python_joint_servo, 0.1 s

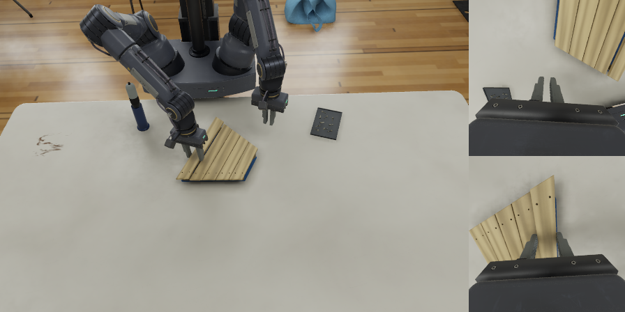R joints -9 58 20 89 -44 49 -102, 495 8 49, 4 9 -100, -40 -91 -10, 38. L joints -37 33 -54 115 10 40 137, 402 264 113, 0 1 -100, -41 -91 -1, 12. Torso joints 478. Base. Camera 1290 173 1011, -63 -2 -77, 1 100 -4
right.servo_j([-0.161, 1.005, 0.355, 1.547, -0.774, 0.851, -1.779])
right.gripper.move(0.038)
left.servo_j([-0.637, 0.570, -0.944, 2.003, 0.169, 0.702, 2.396])
left.gripper.move(0.012)
torso.move(0.478)
base.move(0.000, 0.000, 0.000)

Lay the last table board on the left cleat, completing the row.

right.servo_j([-0.161, 1.013, 0.351, 1.546, -0.778, 0.843, -1.775])
right.gripper.move(0.032)
